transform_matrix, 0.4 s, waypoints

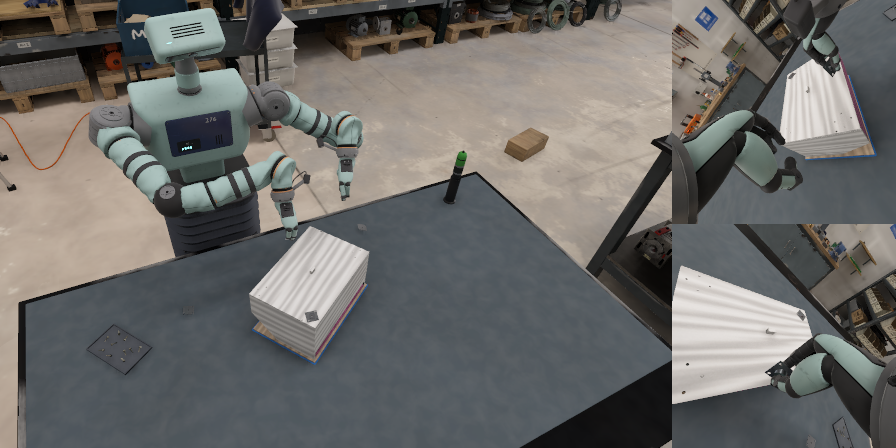R 442 150 221, -13 2 -99, 97 -19 -13, 0, tips 13 35 103, 14 46 104, 6 37 53. L 389 337 271, 0 0 -100, -94 34 0, 12, tips 14 -22 91, 15 -57 92, 5 -36 62. Base. Camera 1310 -172 1151, -64 34 -69, 43 90 5
right matrix: 0.189 0.974 -0.129 0.442 0.982 -0.187 0.022 0.150 -0.002 -0.131 -0.991 0.221; gripper: 0.000; thumb: 0.013 0.035 0.103; index: 0.014 0.046 0.104; middle: 0.006 0.037 0.053
left matrix: -0.337 -0.942 0.003 0.389 -0.942 0.337 -0.004 0.337 0.003 -0.004 -1.000 0.271; gripper: 0.012; thumb: 0.014 -0.022 0.091; index: 0.015 -0.057 0.092; middle: 0.005 -0.036 0.062
base: 0.000 0.000 0.000

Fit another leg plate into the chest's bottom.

right matrix: 0.189 0.973 -0.130 0.443 0.982 -0.187 0.024 0.149 -0.001 -0.132 -0.991 0.221; thumb: 0.016 0.045 0.099; index: 0.016 0.036 0.100
left matrix: -0.337 -0.942 0.002 0.390 -0.942 0.337 -0.003 0.337 0.002 -0.003 -1.000 0.270; gripper: 0.011; thumb: 0.014 -0.023 0.091; index: 0.014 -0.057 0.092
base: 0.000 0.074 0.000
